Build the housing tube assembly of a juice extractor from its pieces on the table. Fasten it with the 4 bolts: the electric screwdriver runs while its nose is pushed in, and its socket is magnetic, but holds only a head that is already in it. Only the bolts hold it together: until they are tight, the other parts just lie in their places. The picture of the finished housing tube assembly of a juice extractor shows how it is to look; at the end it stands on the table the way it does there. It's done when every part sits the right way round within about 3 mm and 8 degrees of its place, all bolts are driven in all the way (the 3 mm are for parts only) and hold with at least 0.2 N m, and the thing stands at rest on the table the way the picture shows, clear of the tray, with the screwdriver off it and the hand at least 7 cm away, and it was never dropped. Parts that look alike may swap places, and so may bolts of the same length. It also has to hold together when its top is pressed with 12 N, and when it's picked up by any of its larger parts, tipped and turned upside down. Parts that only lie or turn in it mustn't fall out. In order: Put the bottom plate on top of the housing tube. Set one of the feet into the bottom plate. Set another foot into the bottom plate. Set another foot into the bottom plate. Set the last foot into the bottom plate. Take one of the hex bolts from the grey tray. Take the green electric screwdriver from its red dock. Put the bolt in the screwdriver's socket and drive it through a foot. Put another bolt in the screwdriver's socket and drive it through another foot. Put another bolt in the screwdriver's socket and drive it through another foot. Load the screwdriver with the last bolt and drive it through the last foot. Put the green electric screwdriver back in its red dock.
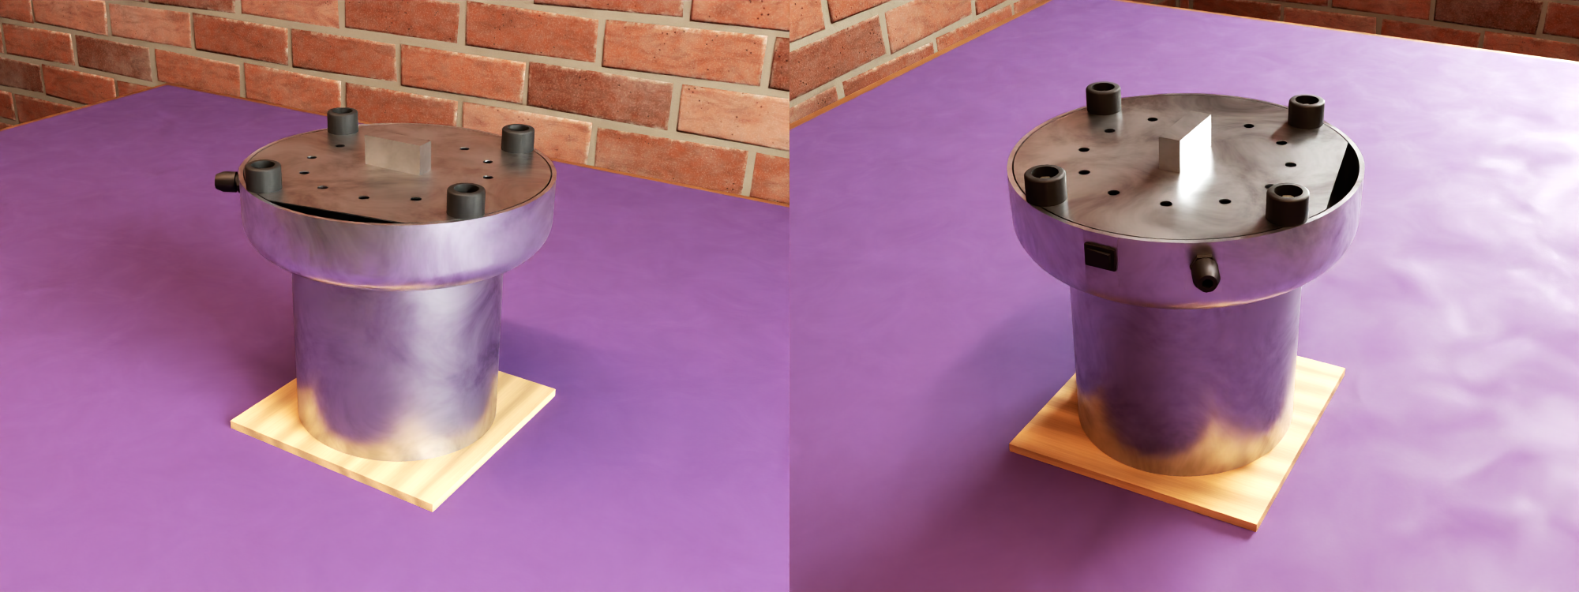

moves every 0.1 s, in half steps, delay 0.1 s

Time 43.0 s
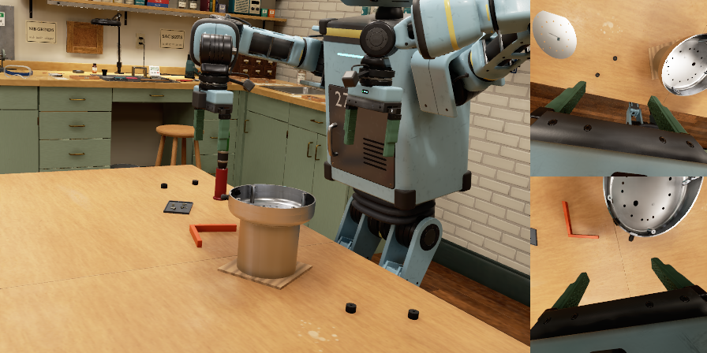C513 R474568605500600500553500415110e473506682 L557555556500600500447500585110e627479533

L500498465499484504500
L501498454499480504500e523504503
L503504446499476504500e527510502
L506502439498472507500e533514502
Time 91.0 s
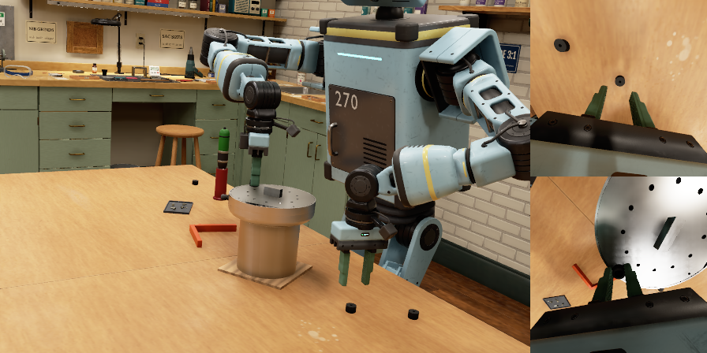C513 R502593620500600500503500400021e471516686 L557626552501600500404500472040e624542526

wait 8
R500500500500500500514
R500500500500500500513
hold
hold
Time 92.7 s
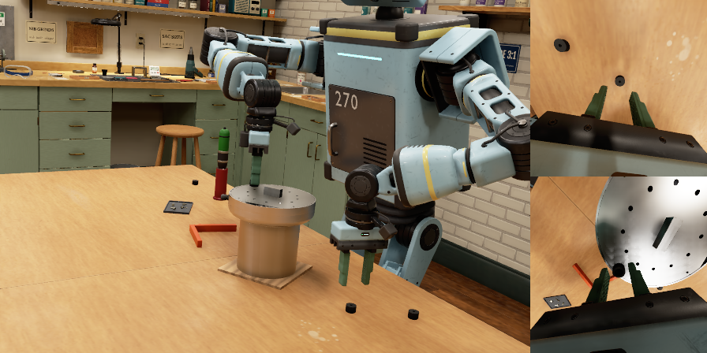C513 R502592620500600500503500400034e471515687 L557626552501600500404501472040e624542526

R500478500
R500488500
hold
hold
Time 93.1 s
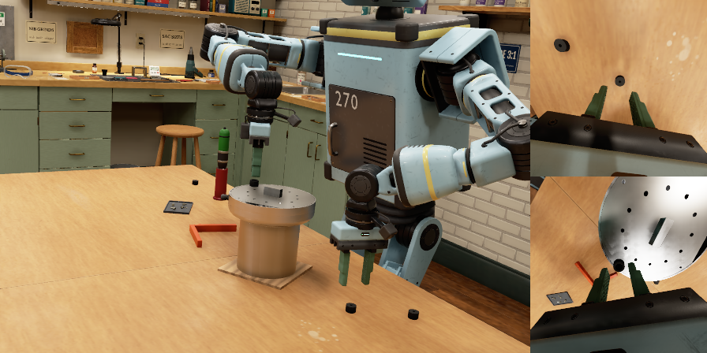C513 R502587620500600500503500400034e471513687 L557626552501600500404500472040e624542526

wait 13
L500502500
L500510498
L499522496
L499536496
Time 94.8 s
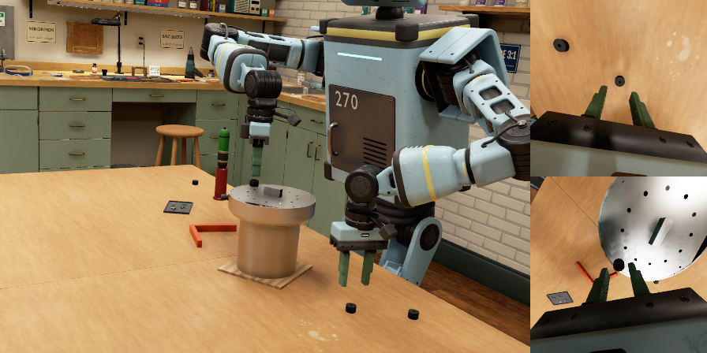C513 R502587620500600500503500400034e471513687 L557626552501600500404500472040e624542527

L499544496
L501540498
L501532498
R500498500 L500524500
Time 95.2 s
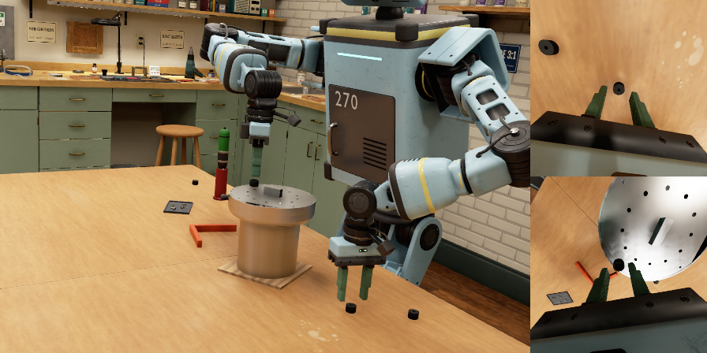C513 R502587620500600500503500400034e471513687 L557635551501600500404501472040e622546527

L500516500
hold
L500502500
L500500500500500500460
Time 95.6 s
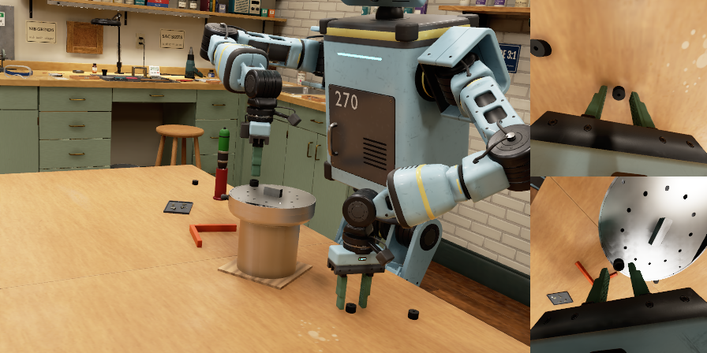C513 R502587620500600500503500400034e471512687 L557638551501600500404501472040e621547528

hold
hold
hold
hold
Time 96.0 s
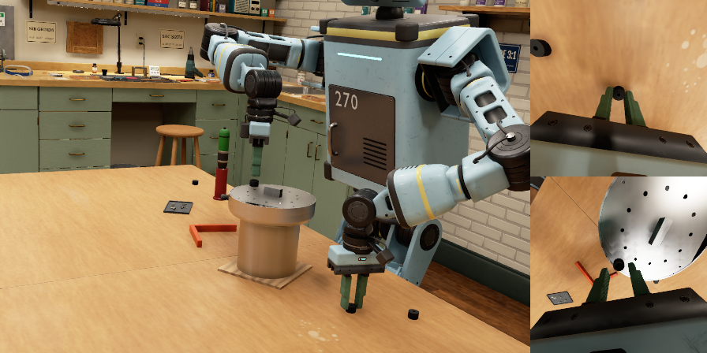C513 R502587620500600500503500400034e471512687 L557638551501600500404500472021e621547528

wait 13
R500498500501504494500 L500492500
R499494502499512486506 L500482502
R497488505499522469500 L497460505505500503500
R497482505497532455500 L492440510514498505500
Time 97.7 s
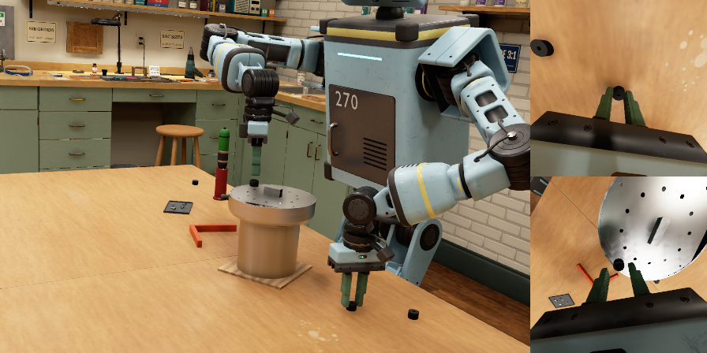C513 R502586620504600500499500400034e470513689 L558637551501600500404501472021e622546528

R497478505498540449500 L481422517523498509500
R499478504501544444500 L471410526530498511500
R499480504502544442500 L461404534534498514500
R499480502504544441500 L455404542539496515500
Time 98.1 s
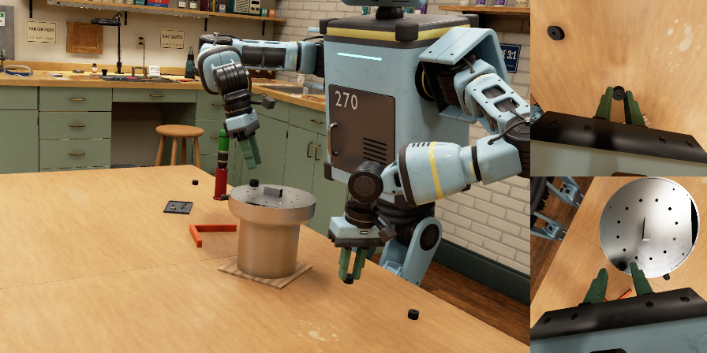C513 R501582621539592493472505404040e467521700 L554621554494599515404499471021e627540526

R497478503507544443500 L448408548541496517500
R496476501509544442500 L444408549544496518500
R496476499511544444500e503534538 L439412552546494520500e489492497
R494476499513544443500 L438416556546494522500
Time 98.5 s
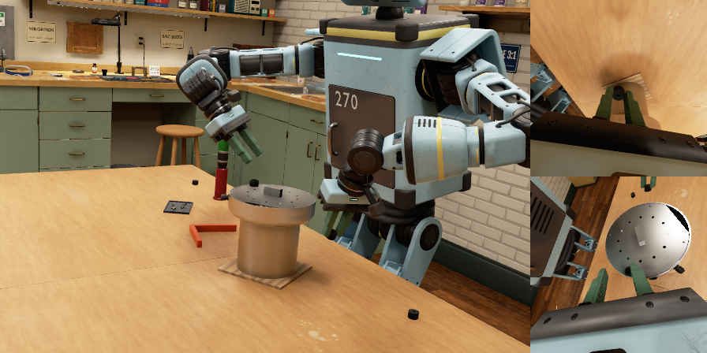C513 R501577621570568478448527419040e467531710 L543600564481589542406496467021e627536525

R492476500515542443500 L434418557546492522500
R492478500514542441500 L434418559548492519500
R489476498514542441500 L433420562546492520500
R487476499517540442500 L433424562544492520500
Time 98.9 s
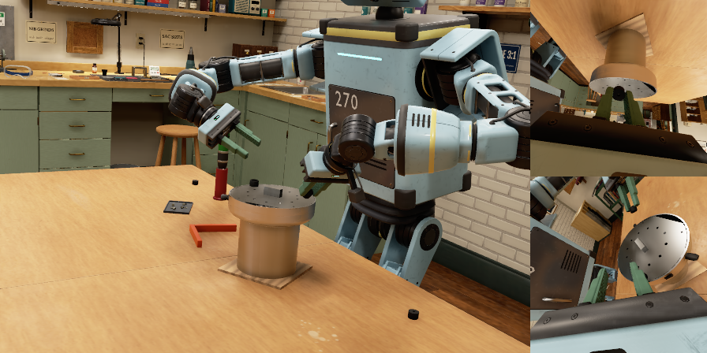C513 R499572621583538459444559442040e469538718 L529582576466565568408494461021e623538525

R487476499519538442500 L431428564543492516500
R485476497518538440500e515522546 L429432565541492515500e449534510
R483474498516538440500 L430442568536492514500
R481474498517536442500 L433448572532492513500
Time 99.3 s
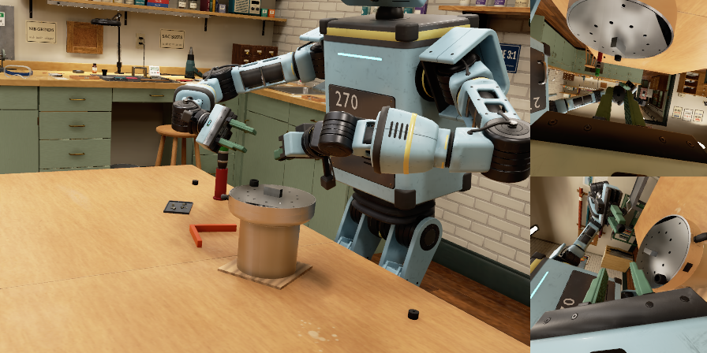C513 R496566621578509438463587467040e472545728 L514566590456536582411496454021e613544527

R485478496516530449500 L442464568527494510500
R488480493512524458500 L453482561520494505500
R495484487510522465500 L468494545511496503500
R502486483509518469500 L480500529
